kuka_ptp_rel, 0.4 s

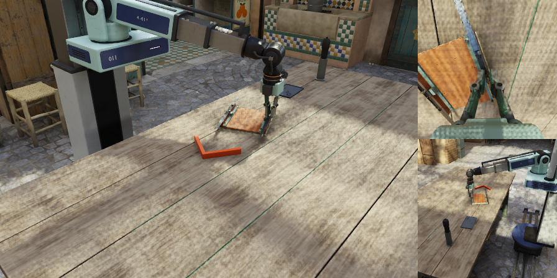R joints -23 79 105 105 4 -78 103, 652 269 52, -1 8 -100, 99 14 0, 10. Torso joints 680. Base. Camera 1292 -750 610, -60 63 -50, 73 68 0

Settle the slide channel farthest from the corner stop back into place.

GRIP(7.3)
